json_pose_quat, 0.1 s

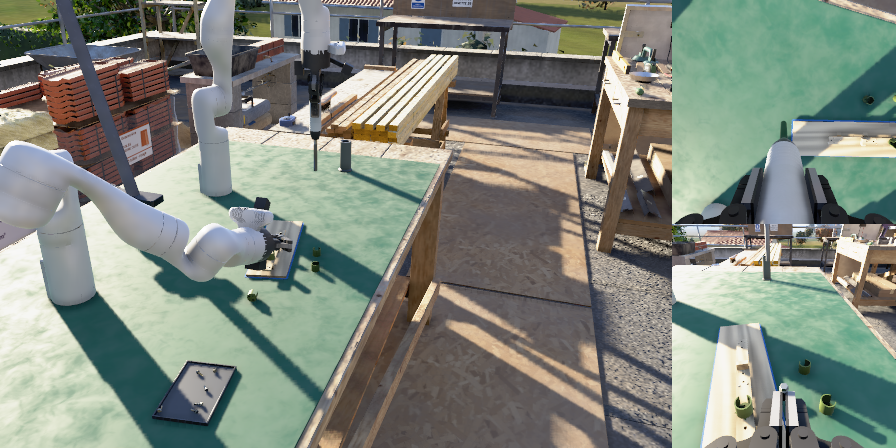R 468 -134 111, 0 93 -36, 100 0 1, 2. L 433 224 330, 0 0 -100, 26 -97 0, 32. Camera 958 -1223 702, -28 86 -42, 95 31 1
{"right": {"position": [0.468, -0.134, 0.111], "rotation": [0.397, -0.580, -0.585, -0.405], "gripper": 0.002}, "left": {"position": [0.433, 0.224, 0.330], "rotation": [0.000, -0.991, -0.130, 0.000], "gripper": 0.032}}

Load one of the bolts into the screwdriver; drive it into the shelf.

{"right": {"gripper": 0.000}, "left": {"position": [0.437, 0.169, 0.329], "rotation": [-0.002, -0.997, -0.081, -0.001], "gripper": 0.000}}
